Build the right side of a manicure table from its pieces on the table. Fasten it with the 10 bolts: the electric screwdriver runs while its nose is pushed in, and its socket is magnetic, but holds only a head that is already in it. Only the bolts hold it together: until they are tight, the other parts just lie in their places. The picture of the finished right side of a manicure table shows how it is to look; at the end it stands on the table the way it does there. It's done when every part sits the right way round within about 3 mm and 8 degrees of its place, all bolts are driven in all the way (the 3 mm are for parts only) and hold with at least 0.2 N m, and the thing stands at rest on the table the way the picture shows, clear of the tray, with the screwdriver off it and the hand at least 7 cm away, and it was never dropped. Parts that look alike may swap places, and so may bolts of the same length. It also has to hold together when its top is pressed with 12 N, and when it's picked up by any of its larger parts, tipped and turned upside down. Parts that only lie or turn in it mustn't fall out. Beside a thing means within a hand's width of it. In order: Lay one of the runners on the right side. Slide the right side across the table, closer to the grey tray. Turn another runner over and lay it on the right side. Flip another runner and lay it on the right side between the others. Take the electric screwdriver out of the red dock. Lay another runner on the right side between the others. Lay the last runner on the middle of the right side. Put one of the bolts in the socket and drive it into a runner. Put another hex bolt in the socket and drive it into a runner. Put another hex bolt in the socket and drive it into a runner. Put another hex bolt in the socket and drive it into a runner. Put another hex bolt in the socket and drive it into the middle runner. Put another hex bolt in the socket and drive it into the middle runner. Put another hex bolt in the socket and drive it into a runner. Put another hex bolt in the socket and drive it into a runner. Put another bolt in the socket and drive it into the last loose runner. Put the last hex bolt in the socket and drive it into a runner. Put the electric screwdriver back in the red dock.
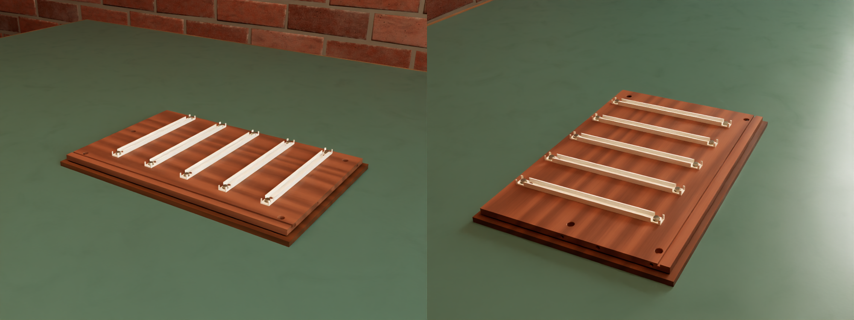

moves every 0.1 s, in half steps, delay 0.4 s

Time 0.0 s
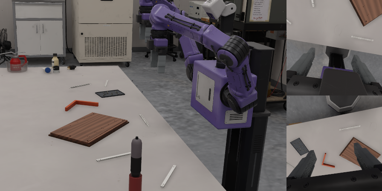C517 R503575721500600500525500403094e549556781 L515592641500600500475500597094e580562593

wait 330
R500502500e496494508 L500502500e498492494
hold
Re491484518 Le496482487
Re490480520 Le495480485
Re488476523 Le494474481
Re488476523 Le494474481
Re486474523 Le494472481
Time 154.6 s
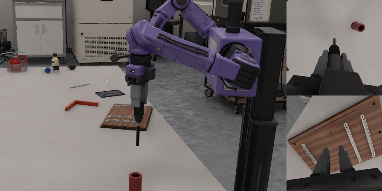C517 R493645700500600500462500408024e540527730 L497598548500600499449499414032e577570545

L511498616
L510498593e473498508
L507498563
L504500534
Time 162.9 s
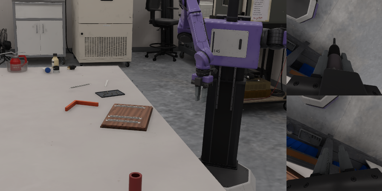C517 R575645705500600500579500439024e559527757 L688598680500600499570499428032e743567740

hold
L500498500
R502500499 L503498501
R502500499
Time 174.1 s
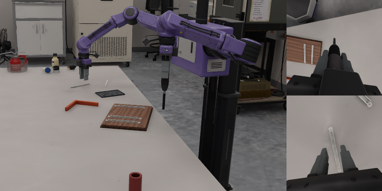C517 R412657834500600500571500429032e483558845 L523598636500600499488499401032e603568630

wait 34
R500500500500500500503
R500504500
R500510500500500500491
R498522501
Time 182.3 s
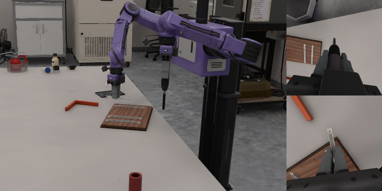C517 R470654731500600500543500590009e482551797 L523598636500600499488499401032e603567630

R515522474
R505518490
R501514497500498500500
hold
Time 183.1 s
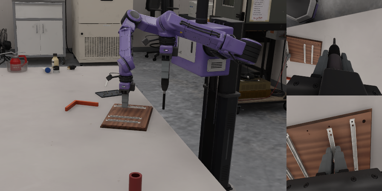C517 R480659714500600500513500599009e484559785 L523598636500600499488499401032e603567630

hold
hold
hold
R500500500
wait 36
R498500501
R494504502
R490508503
R489512504
R490514501
R494514502
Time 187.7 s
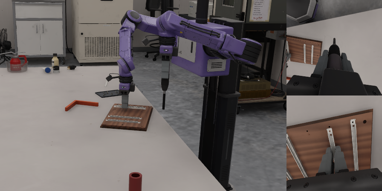C517 R480659714500600500513500599009e484559785 L523598636500600499488499401032e603567630

R498510501
R498508501
R500506500
hold
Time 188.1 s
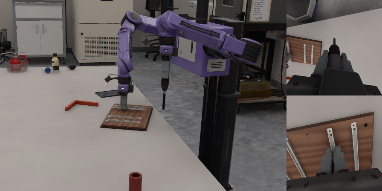C517 R478661714500600500513500599009e483561785 L523598636500600499488499401032e603567630

hold
R498504501
hold
hold
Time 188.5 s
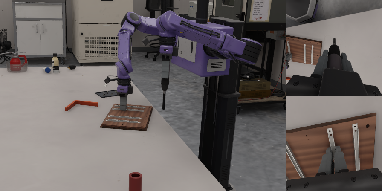C517 R478662714500600500512500599009e483561784 L523598636500600499488499401032e603567630

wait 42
R498502501500500500514
R498500501500500500513
hold
hold
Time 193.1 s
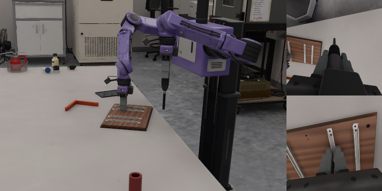C517 R478663714501600500512500599009e483562784 L523598636500600499488499401032e603567630

R501490502
R501474502
R498458507500502500505
R495448518500506500500
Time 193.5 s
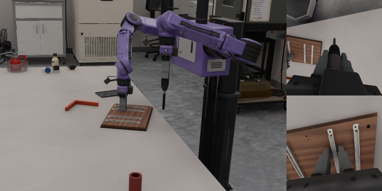C517 R478663714501600500513500599022e483562784 L523598636500600499488499401032e603567630

R492452540500512500500
R487466567500520500497e489458560
R481482594500528500500
R476494617500534500500
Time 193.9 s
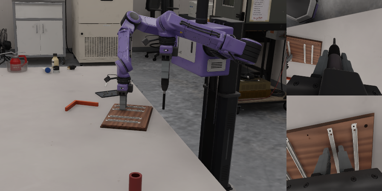C517 R478658715501600500513500599027e483558786 L523598636500600499488499401032e603567630

R475498627500538500500
R474498632502540499500e498468601
R476498631502540499500
R474496632502540499505
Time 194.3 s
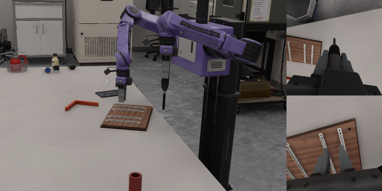C517 R475653726500600500525500597024e481550798 L523598636500600499488499401032e603567630

R473496634500542500503
R471496635502542499500e521482609
R471498637502540499500
R471500637502540499500
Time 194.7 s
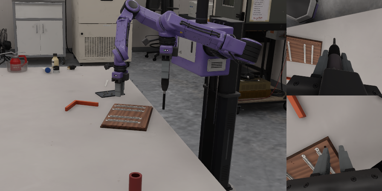C517 R471652748500600499546501589024e482545815 L523598636500600499488499401032e603567630

R471500637502540499500
R471500635502540499500e542502602
R471498635502540499500
R469498635502542499505
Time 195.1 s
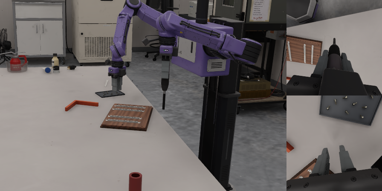C517 R466652770500600499566501575027e486542834 L523598636500600499488499401032e603568630

R469498635502542499500e555514590
R469500635502540499500
R471500635502540499500
R470502637502540499500e555516562
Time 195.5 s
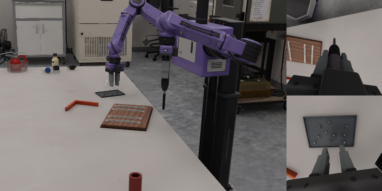C517 R461652793500600499582501558027e493543851 L523598636500600499488499401032e603568630

R468502638502540499500
R467500636502540499503e536490522
R468500634502540499500e520466496
R472500632503538501496e505456477
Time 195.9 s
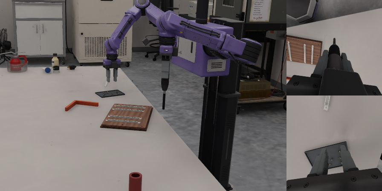C517 R456652815500600498593500537032e503546865 L523598636500600499488499401032e603568630

R476506623503534501500e494464475
R479514607503526501500e487480477
R483520585503518501500e481496481
R489524558
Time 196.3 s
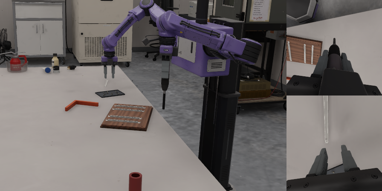C517 R450652837501600498599499514035e508543867 L523598636500600499488499401032e603567630

R494518533e487506493
R497512516
hold
hold
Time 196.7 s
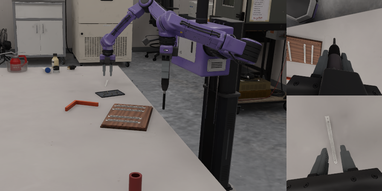C517 R447655854500600499600500499031e505541864 L523598636500600499488499401032e603568630

R501500502
hold
hold
hold
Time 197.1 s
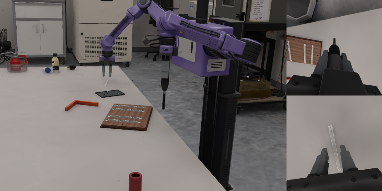C517 R446657857500600499600500499031e504542864 L523598636500600499488499401032e603567630

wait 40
R500502500500500500503
R500508500
R500520500500500500491
R501534502
R499540503
R499538503
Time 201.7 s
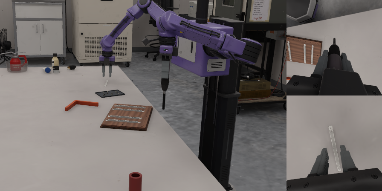C517 R446657857500600499600500499034e504542864 L523598636500600499488499401032e603567630

R498530501500500500500
R500520500
R500512500500500500503
hold
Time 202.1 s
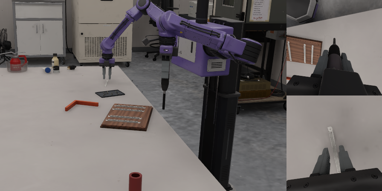C517 R446662857500600499600500499025e502546864 L523598636500600499488499401032e603567630

R500502500500500500496
hold
R500498500500500500475
hold
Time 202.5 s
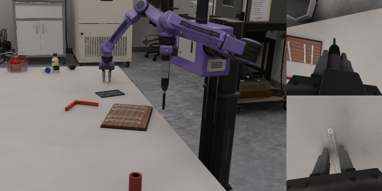C517 R446666857500600499600500499028e501548864 L523598636500600499488499401032e603567630

hold
hold
hold
Re512512517
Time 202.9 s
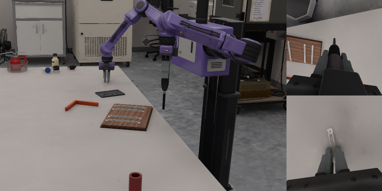C517 R446666857500600499600500499009e501548864 L523598636500600499488499401032e603567630

Re523524533
Re531536545
Re532538542
hold
R502498499e517518520
R502484499
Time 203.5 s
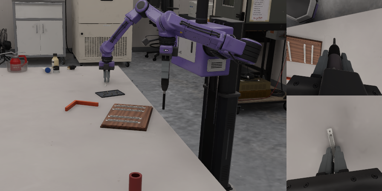C517 R446665857500600499600500499009e503551868 L523598636500600499488499401032e603567630

R503468497
R505452488500504500500
R511448474500510500500
R520458450500518500500
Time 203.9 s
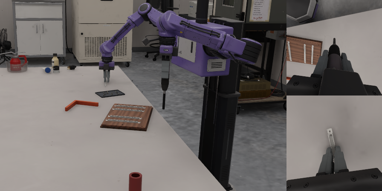C517 R446665857500600499600500499009e507554872 L523598636500600499488499401032e603567630

R529474426500526500500e495454470
R536488401499534498500
R542496386499540498500
R546500379497542499500
